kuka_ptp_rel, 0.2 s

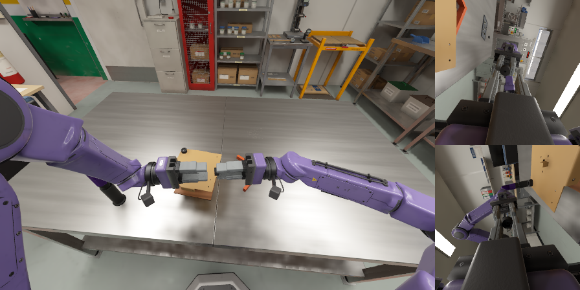R joints 74 67 94 125 3 -37 3, 405 -26 203, 0 100 -4, 0 -4 -100, 23. L joints 147 -3 1 126 129 -110 -33, 401 25 209, 0 -100 -1, 0 -1 100, 36. Torso joints 630. Base. Head -3 45. Camera 132 -4 588, 71 -3 -71, -5 -100 0

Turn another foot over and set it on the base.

R: PTP_REL {A1 16.46, A2 -4.55, A3 -9.91, A4 -4.89, A5 -15.13, A6 -5.24, A7 22.40}
R: GRIP(0.0)
L: PTP_REL {A1 7.18, A2 -1.09, A3 -5.33, A4 0.55, A5 -5.12, A6 -0.16, A7 6.39}
